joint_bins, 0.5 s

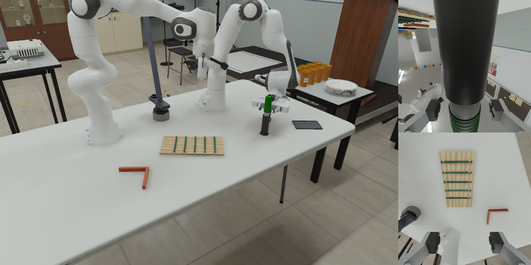R joints 26 -5 18 118 1 70 -12, 430 -1 366, -3 -5 -100, 82 -57 0, 64. L joints -41 22 9 146 86 86 -168, 476 382 144, 50 -87 -4, 87 50 -1, 64. Camera 1429 -676 786, -73 48 -49, 55 83 0

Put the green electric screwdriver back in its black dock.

128 128 128 128 128 128 128 204 122 128 121 128 117 133 128 202
